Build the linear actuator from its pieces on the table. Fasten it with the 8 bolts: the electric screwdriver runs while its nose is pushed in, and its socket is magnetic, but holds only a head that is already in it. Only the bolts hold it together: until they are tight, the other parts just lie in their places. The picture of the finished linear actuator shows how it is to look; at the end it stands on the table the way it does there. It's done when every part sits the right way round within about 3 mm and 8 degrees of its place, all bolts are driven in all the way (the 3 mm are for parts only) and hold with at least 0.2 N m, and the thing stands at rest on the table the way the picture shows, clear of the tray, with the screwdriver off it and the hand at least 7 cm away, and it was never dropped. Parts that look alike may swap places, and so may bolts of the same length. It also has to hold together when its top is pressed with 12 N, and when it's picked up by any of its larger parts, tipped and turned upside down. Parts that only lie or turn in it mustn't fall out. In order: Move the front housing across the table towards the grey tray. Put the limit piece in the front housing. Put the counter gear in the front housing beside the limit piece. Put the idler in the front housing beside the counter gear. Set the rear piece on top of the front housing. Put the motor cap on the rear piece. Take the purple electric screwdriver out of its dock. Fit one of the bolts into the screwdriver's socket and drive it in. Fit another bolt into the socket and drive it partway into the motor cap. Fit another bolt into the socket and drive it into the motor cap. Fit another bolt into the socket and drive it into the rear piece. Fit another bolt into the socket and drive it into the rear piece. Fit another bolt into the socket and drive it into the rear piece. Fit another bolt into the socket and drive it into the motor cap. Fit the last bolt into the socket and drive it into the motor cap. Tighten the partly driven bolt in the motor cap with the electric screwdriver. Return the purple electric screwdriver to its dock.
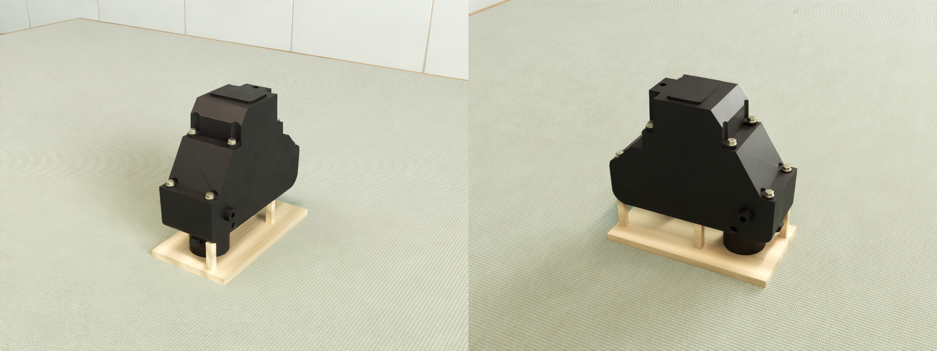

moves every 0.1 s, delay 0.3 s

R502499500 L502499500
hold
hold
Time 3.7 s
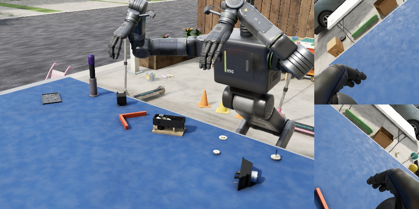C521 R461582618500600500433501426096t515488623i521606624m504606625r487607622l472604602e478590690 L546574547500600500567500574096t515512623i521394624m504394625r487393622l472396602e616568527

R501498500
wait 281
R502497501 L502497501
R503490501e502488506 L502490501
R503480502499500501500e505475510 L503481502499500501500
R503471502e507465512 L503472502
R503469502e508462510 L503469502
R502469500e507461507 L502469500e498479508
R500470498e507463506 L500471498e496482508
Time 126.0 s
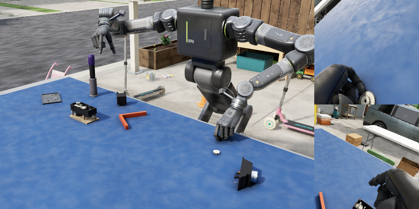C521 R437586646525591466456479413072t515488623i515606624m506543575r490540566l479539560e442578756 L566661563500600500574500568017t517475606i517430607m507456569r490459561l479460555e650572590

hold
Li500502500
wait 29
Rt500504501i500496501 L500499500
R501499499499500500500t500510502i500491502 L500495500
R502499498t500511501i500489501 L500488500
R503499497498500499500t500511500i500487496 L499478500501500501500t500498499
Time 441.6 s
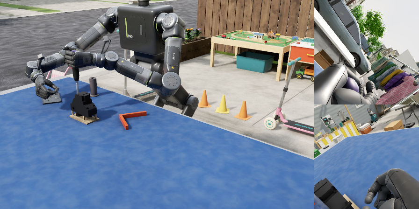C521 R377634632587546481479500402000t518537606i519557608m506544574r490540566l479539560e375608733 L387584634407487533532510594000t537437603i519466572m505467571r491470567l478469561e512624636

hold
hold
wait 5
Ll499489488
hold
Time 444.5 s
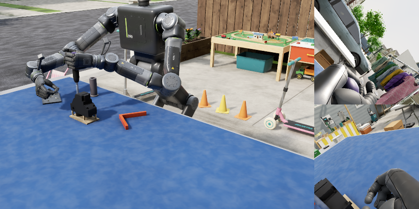C521 R377634632587546481479500402000t518537606i519557608m506544574r490540566l479539560e375608733 L387586634407487533532510594000t537437603i519466572m506467571r491470567l478469561e512625637

Lr499489486
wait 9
Lm500489489
hold
hold
hold
hold
Lr498489486
hold
hold
Lr499489486
hold
Lm499489488
hold
hold
Ll499490487
hold
hold
hold
Lm500489488
hold
Ll500489487
hold
hold
Lr500489486
hold
L501499501
L501502501
L501505501m500489488r499489486
L501506500
L500507500
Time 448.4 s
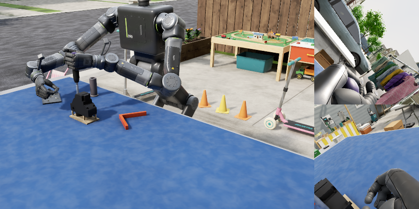C521 R377634632587546481479500402000t518537606i519557608m506544574r490540566l479539560e375608733 L388587634407487533532510594000t537437603i519466572m505467571r491470567l478469561e513625638

R500499500 L500507499
hold
L501505500
L501506500
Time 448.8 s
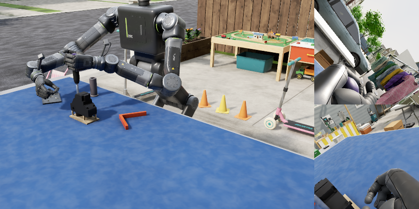C521 R377634632587546481479500402000t518537606i519557608m506544574r490540566l479539560e375608733 L387588634407487533532511594000t537436603i520465572m506466571r491470566l478469561e513626639

hold
hold
hold
hold
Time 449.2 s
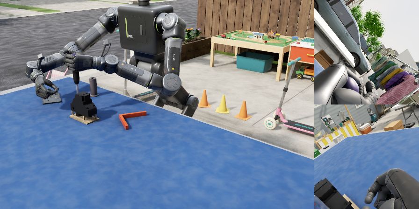C521 R377634632587546481479500402000t518537606i519557608m506544574r490540566l479539560e375608733 L387588634407487533532511594000t537436603i520465572m506466571r491470566l478469561e513626639

Le495520529
hold
L502506499m500490489r498489487
hold
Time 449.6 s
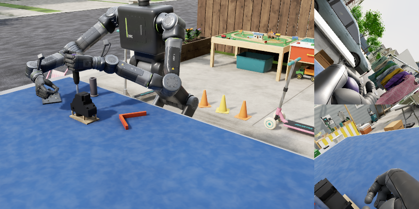C521 R377634632587546481479500402000t518537606i519557608m506544574r490540566l479539560e375608733 L387588634407488533532511594000t537436603i520465572m506466571r491470566l478469561e513626639

L502506499i502489485
L501507499
hold
hold
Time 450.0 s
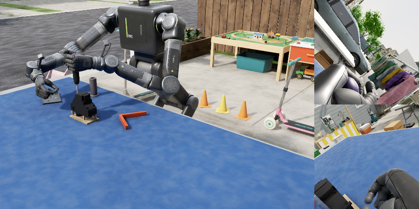C521 R377634632587546481479500402000t518537606i519557608m506544574r490540566l479539560e375608733 L387589634407487534532511594000t537436603i520465572m506466571r491470566l478469561e511631645

Li502489484
hold
L502507499
hold
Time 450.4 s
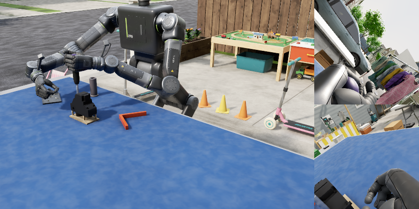C521 R377634632587546481479500402000t518537606i519557608m506544574r490540566l479539560e375608733 L387589634407487533532511594000t537436603i520465572m506466571r491470566l478469561e511631645

Ll499490487
L501507499
Lm499490489
hold
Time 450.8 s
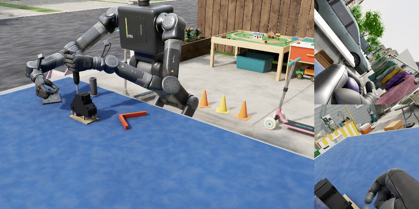C521 R377634632587546481479500402000t518537606i519557608m506544574r490540566l479539560e375608733 L387589634407487534532512594000t537436603i520465572m506466571r491470566l478469561e511631645

L501508499
hold
hold
L501507499
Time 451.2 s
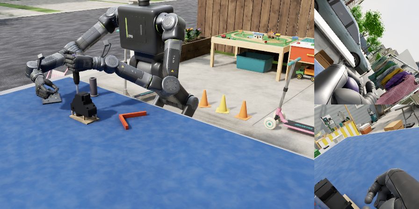C521 R377634632587546481479500402000t518537606i519557608m506544574r490540566l479539560e375608733 L387589634407487533532512594000t537436603i520465572m505466571r491470566l478469561e511631646

hold
L501508499
hold
hold
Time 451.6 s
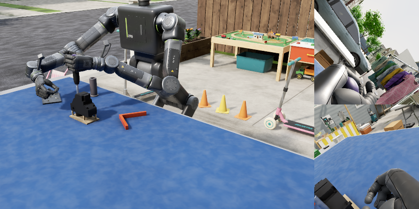C521 R377634632587546481479500402000t518537606i519557608m506544574r490540566l479539560e375608733 L387589634407487533532512594000t537436603i520465572m505466571r491470566l478469561e511631646

hold
hold
hold
Li502489483
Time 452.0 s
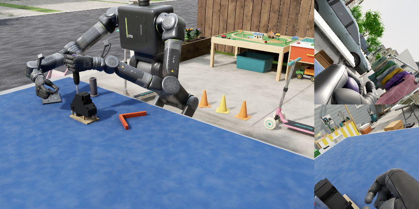C521 R377634632587546481479500402000t518537606i519557608m506544574r490540566l479539560e375608733 L387589634407487534532512594000t537436603i520465572m505466571r491470566l478469561e511631646

Ll500490487
Lr499489487
hold
hold
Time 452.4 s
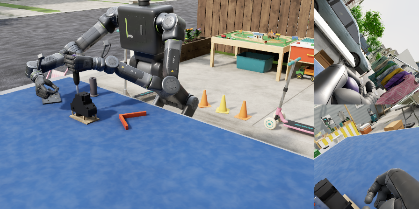C521 R377634632587546481479500402000t518537606i519557608m506544574r490540566l479539560e375608733 L387589634407487533532512594000t537436603i520465572m505467570r491470566l478469561e511631646

L501507499
R499500502501502502500 L501508499
R497500505503504504500
R494501511506507507500e487499526
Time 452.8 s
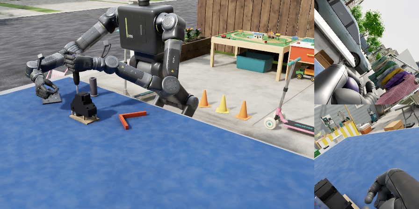C521 R377634632587546481479500402000t518537606i519557608m506544574r490540566l479539560e375608733 L387589634407487533532512594000t537436603i520465572m505467570r491470566l478469561e511631646

R492501516507510510500 Lm500489490
R490501519509511512500
R490500519509512512500
R490500518509512513500
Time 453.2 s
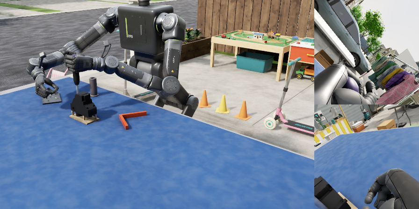C521 R375634635582553478472504404000t518537606i519557608m506544574r490540566l479539560e373608738 L387590634407487534532512594000t537436603i520465572m505467570r491470566l478469561e511631646

R490502519509512513500
R490502519509512513500 Lm500490489
R490502519509513512500
R491502518510513513500
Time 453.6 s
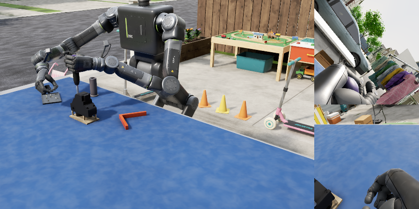C521 R370635642568569473456509411000t518537606i519557608m506544574r490540566l479539560e367604752 L387590634406488533532512594000t537436603i520465572m506466571r491470566l478469561e511631646

R491502518510512513500 L501508499
R491502517510512513500
R490502517509512513500
R489502517509512513500e497493504
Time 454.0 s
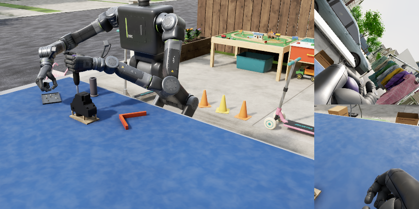C521 R365637650550582473439511421000t518537606i519557608m506544574r490540566l479539560e363599760 L387590634407488533532512594000t537436603i520465571m506466570r491470566l478469561e511631646

R489503517510513512500 Li501489483m499490490
R490503517510513513500
R491503517510512513500
R490503517509512513500
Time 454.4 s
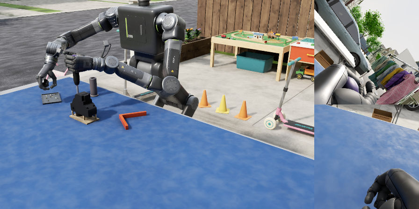C521 R360639657530593477425508434000t518537606i519557608m506544574r490540566l479539560e361596764 L387590634407488534532512594000t537436603i520465571m506466570r491470566l478469561e511631646

R490504516509512512500 Ll499490488
R490506516510512513500
R491509514510512512500 Lr498489487
R494516510507508509500
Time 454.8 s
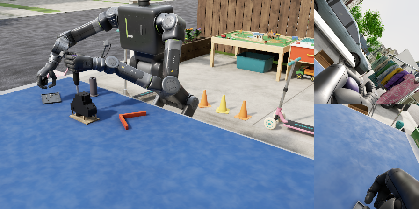C521 R355640665510598486414501449000t518537606i519557608m506544574r490540566l479539560e361596763 L387590634407488534532512594000t537436603i519465571m505466570r491470566l478469561e511631646

R497522506504505505500e503506496
R499521503 L501508498
R500514501 Li502489484
R500507500
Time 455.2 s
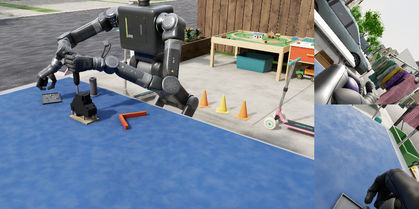C521 R351645670495600496408494461000t518537606i519557608m506544574r490540566l479539560e362597760 L387590634407488534532512594000t537436603i519465571m505466570r491470566l478469561e511631646

hold
hold
hold
hold
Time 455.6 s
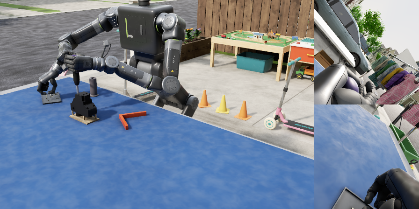C521 R351651671494600497408493462000t518537606i519557608m506544574r490540566l479539560e363599760 L387590634407488534532512594000t537436603i519465571m505466570r491470566l478469561e511631646

Ll500490487
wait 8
R501501499
R501503499500499500500
R501507500
R501512500500498500500 Lr499489487
R501515500 Li502489484
R501514499
R501511499
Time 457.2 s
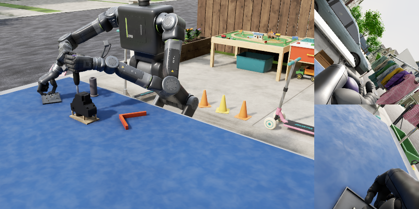C521 R351652671494600497408493461000t518537606i519557608m506544574r490540566l479539560e363600760 L387590634407488534532512594000t537436603i519465571m505466570r491470566l478469561e511631646

R501509499
R501506500 Lm500489490
hold
hold
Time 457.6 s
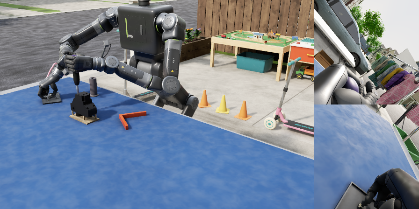C521 R351658671494600497409493460000t518537606i519557608m506544574r490540566l479539560e364602760 L387590634407488534532512594000t537436603i520465571m505466570r491470566l478469561e511631646

hold
hold
R500499499
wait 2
R500500499
R500501499 Lr498489488
R500502499 Ll500490488
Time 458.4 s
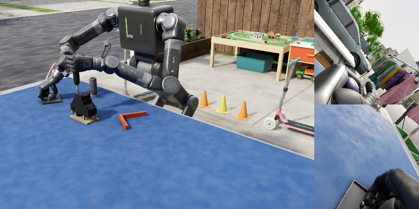C521 R351659671494600497409493460000t518537606i519557608m506544574r490540566l479539560e365602761 L387590634407488534532512594000t537436603i520465571m506466570r491470566l478469561e511631646

R501502500
Ri499501500
R501502500501499500500t500501500i500498500 Li503490483
Rt500504500i500495500
Rt500504501
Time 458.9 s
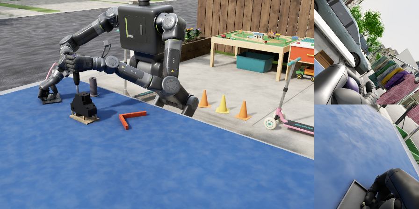C521 R351660671494600497409493460000t518537606i519557608m506544574r490540566l479539560e365603760 L387590634407488534532512594000t537436603i520465571m506466570r491470566l478469561e511631646

Ri501496500 Lm499489490
Rt500499500i500499500
Rt500501498i500497498m500500499r500500499l500500499
Rt500503497i500496497m500500497r500500497l501500497 Li502489484
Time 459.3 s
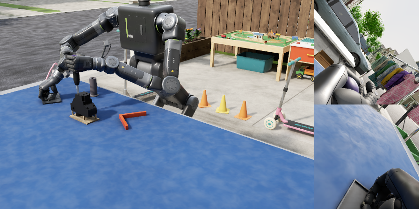C521 R351660671494600497409493459000t518540606i519554608m506544574r490540566l479539560e365603760 L388590634407488534532512594000t537436603i520465571m506466570r491470566l478469561e511631646

Rt501505497i501495497 Ll499490488
R501502500m500500497r500500497l501501497
Rt500502500i500498499m500500497r500500497l500500497
Rm500500497r500500497
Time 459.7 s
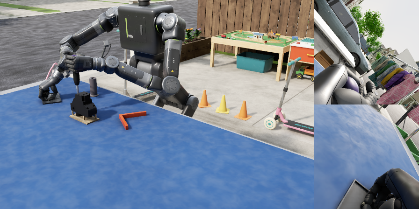C521 R351660671494600497409493459000t518540605i519553607m506544573r490540565l479539559e365603760 L387590634407488534532512594000t537436603i520465571m505466570r491470566l478469561e511631646

Rm500500497r500501498l500501498
hold
Rr500502499
Li501489483
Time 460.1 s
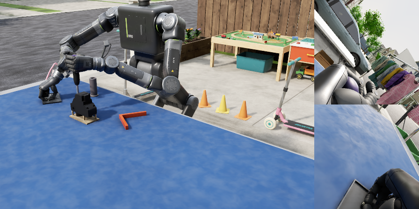C521 R351660671494600497409493459000t518540605i519553607m506544569r490540561l479539555e365603760 L387590634407488534532512594000t537436603i520465571m505466570r491470566l478469561e511631646

R500499500m500500499
R500497499r499500499
R500494499t500501500l500500499 Lr499489488
R501493499i500498499
R501493500l500500501 Ll500490487
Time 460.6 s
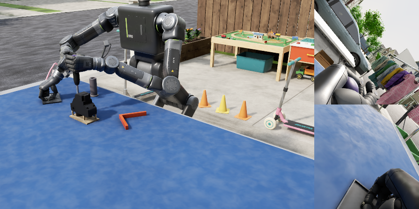C521 R351660671494600497409493459000t518540605i519553607m506544567r490542559l479541554e365603760 L387590634407488534532512594000t537436603i519465571m505466570r491470566l478469561e511631646

R501493500m500500501r500500501
hold
Ri500499500m500500502r500500502
Rl501499501
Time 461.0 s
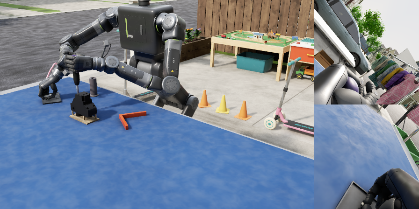C521 R351657671494600497409493459000t518540605i519553607m506544566r490541559l478541553e364602760 L387590634407488534532512594000t537436603i519465571m505466570r491470566l478469561e511631646

hold
Ri500498499 Li502489484
Rm500500501
hold
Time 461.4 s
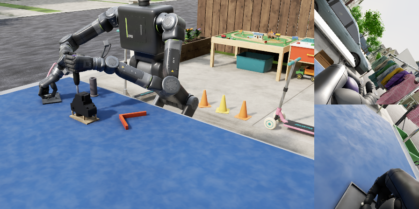C521 R351657671494600497409493459000t518540606i519553608m506544568r490541561l479540555e364602761 L387590634407488534532512594000t537436603i519465571m505466570r491470566l478469561e511631646

Rr500500501
Rl500500501 L501502498
L501481498
L501461499
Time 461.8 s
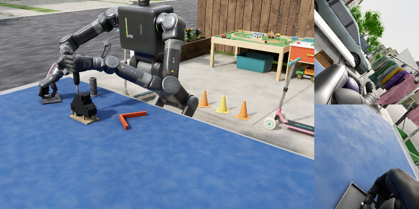C521 R351657671494600497409493459000t518540606i519553608m506544569r490541561l479540555e364602761 L387590634407488534532512594000t537436603i520465571m505466570r491470566l478469561e511631646

L502459500
L502473502e493488486
L502488501
L501494501
